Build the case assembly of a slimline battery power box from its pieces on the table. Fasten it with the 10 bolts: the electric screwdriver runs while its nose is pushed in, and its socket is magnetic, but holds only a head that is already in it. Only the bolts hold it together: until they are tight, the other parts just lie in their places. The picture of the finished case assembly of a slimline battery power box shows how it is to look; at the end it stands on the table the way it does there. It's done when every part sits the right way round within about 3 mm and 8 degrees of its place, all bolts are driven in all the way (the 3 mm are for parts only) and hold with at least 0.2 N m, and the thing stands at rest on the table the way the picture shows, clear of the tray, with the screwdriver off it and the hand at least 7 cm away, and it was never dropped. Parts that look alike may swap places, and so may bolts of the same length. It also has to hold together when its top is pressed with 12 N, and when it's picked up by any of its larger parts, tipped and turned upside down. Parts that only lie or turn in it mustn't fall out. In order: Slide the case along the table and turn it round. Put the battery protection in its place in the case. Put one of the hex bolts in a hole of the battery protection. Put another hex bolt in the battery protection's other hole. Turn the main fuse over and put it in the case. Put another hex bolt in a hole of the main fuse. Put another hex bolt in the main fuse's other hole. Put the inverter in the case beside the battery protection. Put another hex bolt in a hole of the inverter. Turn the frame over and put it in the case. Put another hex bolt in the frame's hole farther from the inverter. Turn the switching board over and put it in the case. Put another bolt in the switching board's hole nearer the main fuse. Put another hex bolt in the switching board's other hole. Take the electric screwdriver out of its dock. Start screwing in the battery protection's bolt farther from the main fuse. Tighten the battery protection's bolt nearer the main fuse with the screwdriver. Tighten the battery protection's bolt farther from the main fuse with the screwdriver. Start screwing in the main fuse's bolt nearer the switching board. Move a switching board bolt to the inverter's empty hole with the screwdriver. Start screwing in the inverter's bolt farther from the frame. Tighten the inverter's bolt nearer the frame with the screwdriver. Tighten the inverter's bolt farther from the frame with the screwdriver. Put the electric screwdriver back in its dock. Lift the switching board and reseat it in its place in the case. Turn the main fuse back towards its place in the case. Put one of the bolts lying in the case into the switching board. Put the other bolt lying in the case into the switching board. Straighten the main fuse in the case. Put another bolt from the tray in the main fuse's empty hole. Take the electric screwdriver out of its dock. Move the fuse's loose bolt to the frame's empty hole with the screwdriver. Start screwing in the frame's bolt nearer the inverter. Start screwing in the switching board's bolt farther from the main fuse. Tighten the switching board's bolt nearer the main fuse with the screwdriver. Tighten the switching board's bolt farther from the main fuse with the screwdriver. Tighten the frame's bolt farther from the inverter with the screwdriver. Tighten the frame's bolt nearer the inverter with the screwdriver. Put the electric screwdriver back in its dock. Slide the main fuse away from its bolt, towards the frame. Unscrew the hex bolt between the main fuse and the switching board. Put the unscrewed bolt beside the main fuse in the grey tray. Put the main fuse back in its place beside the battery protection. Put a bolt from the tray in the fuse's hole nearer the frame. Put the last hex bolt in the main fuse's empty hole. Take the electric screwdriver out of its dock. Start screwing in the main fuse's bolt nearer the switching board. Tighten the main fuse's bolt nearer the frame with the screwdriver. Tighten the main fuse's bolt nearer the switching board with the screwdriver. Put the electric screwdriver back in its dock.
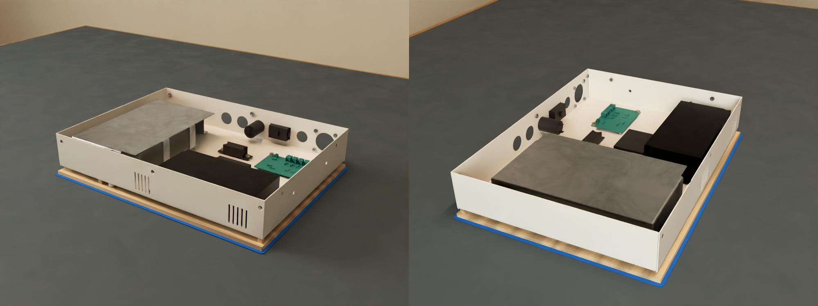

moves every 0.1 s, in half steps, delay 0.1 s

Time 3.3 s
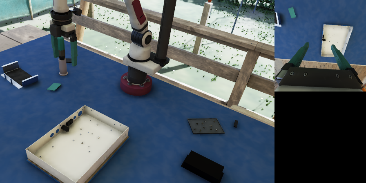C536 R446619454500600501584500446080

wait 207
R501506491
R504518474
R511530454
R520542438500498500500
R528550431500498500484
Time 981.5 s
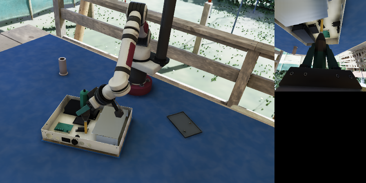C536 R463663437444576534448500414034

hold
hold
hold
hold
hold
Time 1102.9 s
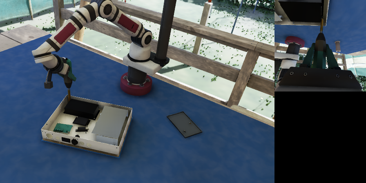C536 R442656482517576562404499528034

hold
hold
hold
hold
hold
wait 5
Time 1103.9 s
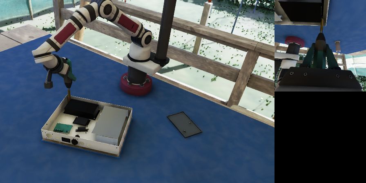C536 R442656482517576562404499528034

hold
hold
hold
hold
hold
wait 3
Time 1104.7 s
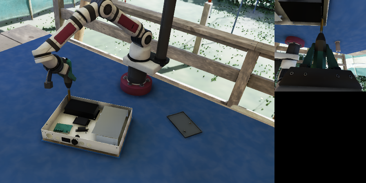C536 R442656482517576562404499528034

hold
hold
hold
hold
hold
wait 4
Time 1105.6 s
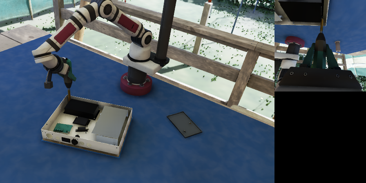C536 R442656482517576562404499528034

hold
hold
hold
hold
hold
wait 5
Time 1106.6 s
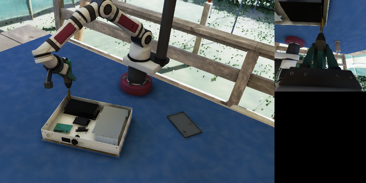C536 R442656482517576562404499528034

hold
R500500500
R502504501
R502508501
R502510501
R500510500
hold
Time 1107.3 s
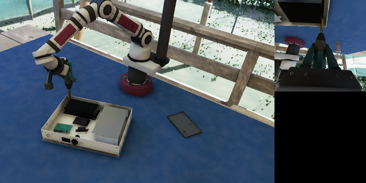C536 R443658482517576562404499528034

hold
hold
hold
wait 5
R500500500
R502502501
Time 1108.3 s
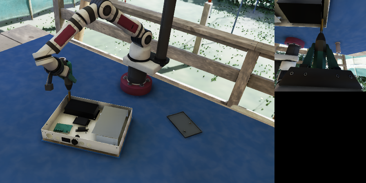C536 R442659482517576562404499528034

R502504501
R500504500
R500504500
R500504500
hold
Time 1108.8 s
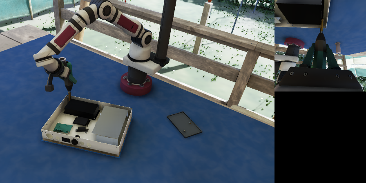C536 R443660482517576562404499528034

R501502498
R500498500
R500498500
hold
hold
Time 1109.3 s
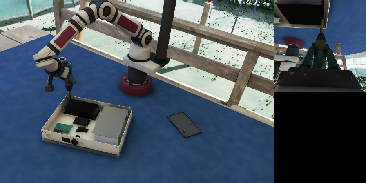C536 R443661482517576562404499528034

hold
hold
hold
hold
hold
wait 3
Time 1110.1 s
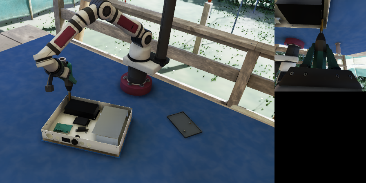C536 R443661482517576562404499528034

hold
hold
hold
hold
hold
hold
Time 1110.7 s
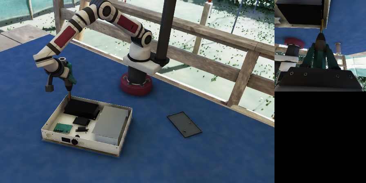C536 R443661482517576562404499528034

hold
hold
hold
hold
hold
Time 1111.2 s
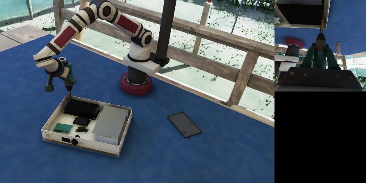C536 R443661482517576562404499528034

hold
hold
hold
hold
hold
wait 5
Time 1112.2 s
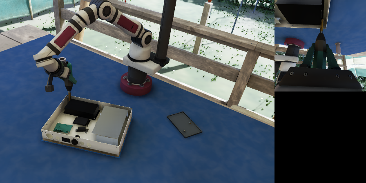C536 R443661482517576562404499528034

hold
hold
hold
hold
hold
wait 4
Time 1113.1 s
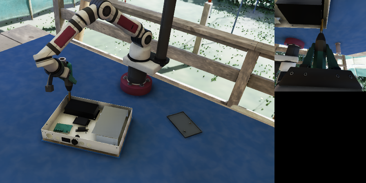C536 R443661482517576562404499528034

hold
hold
hold
hold
hold
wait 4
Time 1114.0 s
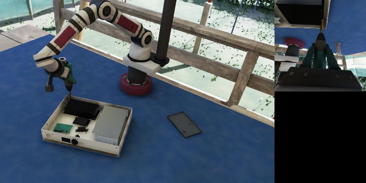C536 R443661482517576562404499528034

hold
hold
hold
hold
hold
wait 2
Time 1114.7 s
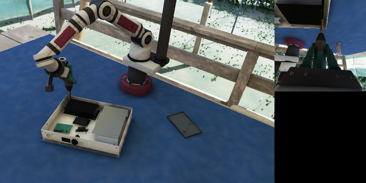C536 R443661482517576562404499528034

hold
hold
hold
hold
hold
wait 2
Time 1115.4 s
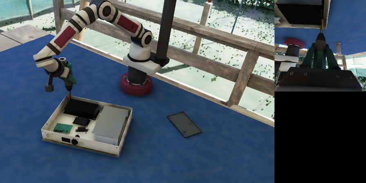C536 R443661482517576562404499528034

hold
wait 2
R500496500
R498496499
R497498498
R497498498
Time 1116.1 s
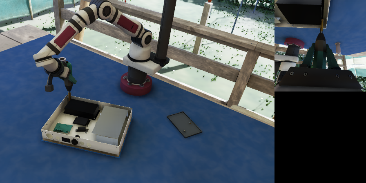C536 R442660482517576562404500528034

R497498498
hold
hold
hold
hold
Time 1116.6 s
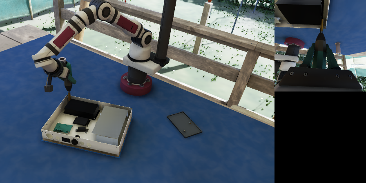C536 R442660482518576562404500528034

hold
hold
hold
hold
hold
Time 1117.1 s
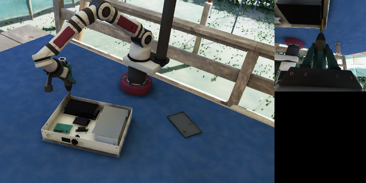C536 R442660482518576562404500528034

hold
hold
hold
hold
hold
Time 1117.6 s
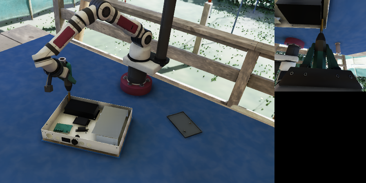C536 R442660482518576562404500528034

hold
hold
hold
hold
hold
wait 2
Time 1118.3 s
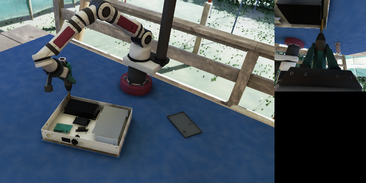C536 R442660482518576562404500528034

hold
hold
hold
hold
hold
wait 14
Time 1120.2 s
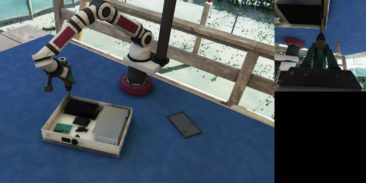C536 R442660482518576562404500528034

hold
hold
hold
hold
hold
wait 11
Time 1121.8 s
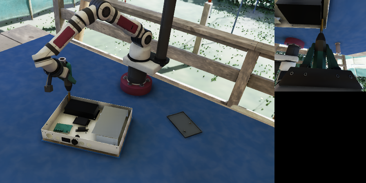C536 R442660482518576562404500528034

hold
hold
hold
hold
hold
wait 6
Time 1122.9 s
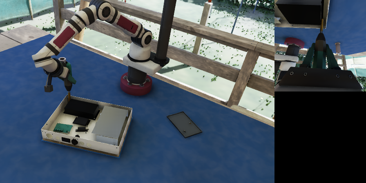C536 R442660482518576562404500528034

hold
R500500497
R498500496
R497498498
hold
hold
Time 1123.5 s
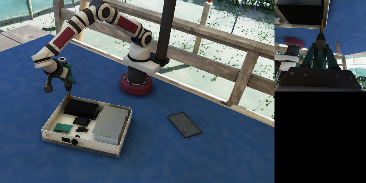C536 R442660482518576563404500528034

hold
hold
hold
hold
hold
hold
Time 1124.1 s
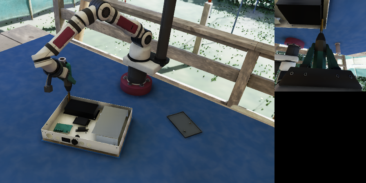C536 R442660482518576562404500528034

hold
hold
hold
hold
hold
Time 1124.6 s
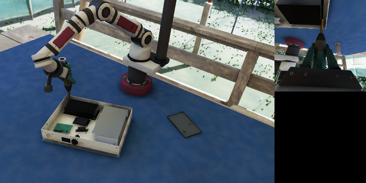C536 R442660481518576562404500528034

hold
hold
hold
hold
hold
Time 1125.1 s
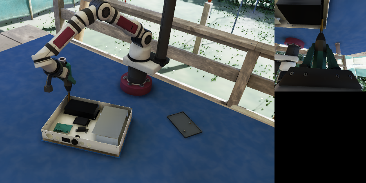C536 R442660481518576562404500528034

hold
hold
hold
hold
hold
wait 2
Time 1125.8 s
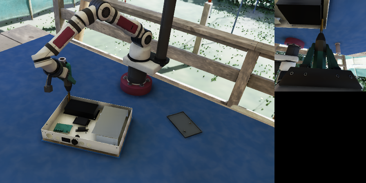C536 R442660481518576562404500528034

hold
hold
hold
hold
hold
hold
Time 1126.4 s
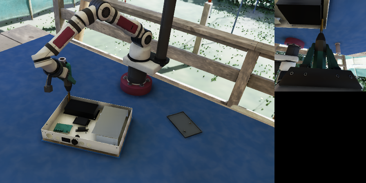C536 R442660481518576562404500528034

hold
hold
hold
hold
hold
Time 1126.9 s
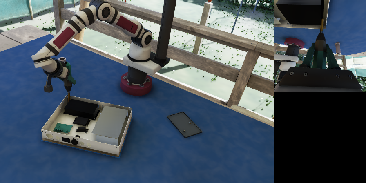C536 R442660481518576562404500528034

hold
hold
hold
hold
hold
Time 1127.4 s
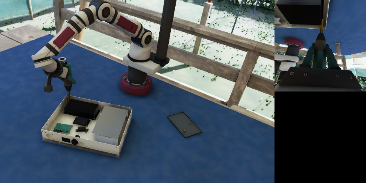C536 R442660481518576562404500528034

hold
hold
hold
hold
hold
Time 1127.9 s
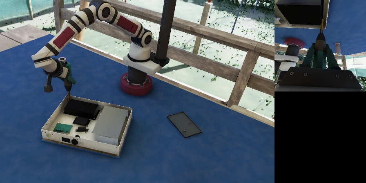C536 R442660481518576562404500528034

hold
hold
hold
hold
hold
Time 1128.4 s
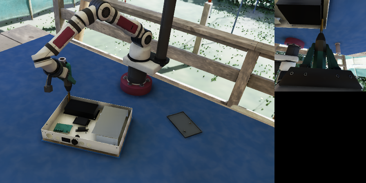C536 R442660481518576562404500528034

hold
hold
hold
hold
hold
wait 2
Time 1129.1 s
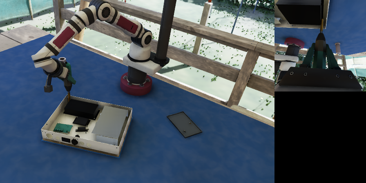C536 R442660481518576562404500528034

hold
hold
hold
hold
hold
